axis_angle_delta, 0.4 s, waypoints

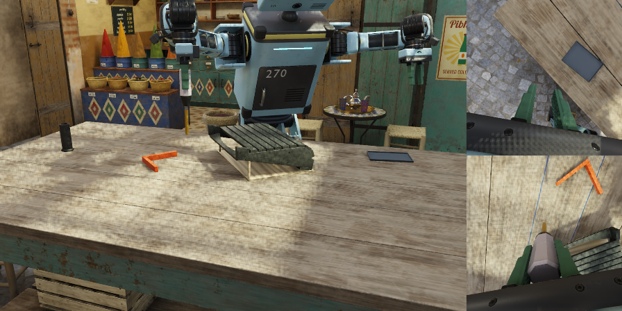R 593 -516 303, 0 -1 -100, -99 10 0, 33. L 486 372 254, 26 0 -97, 0 -100 0, 26. Base. Camera 1856 -688 498, -92 23 -32, 25 97 -1

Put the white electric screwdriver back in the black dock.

right position: -0.1 -0.2 0.1; rotation: 0.90 -0.36 -0.24 0.1; gripper: 0.0
left position: -0.1 -0.1 0.1; rotation: 0.94 -0.34 -0.03 0.1
base: -0.6 -3.2 -4.7
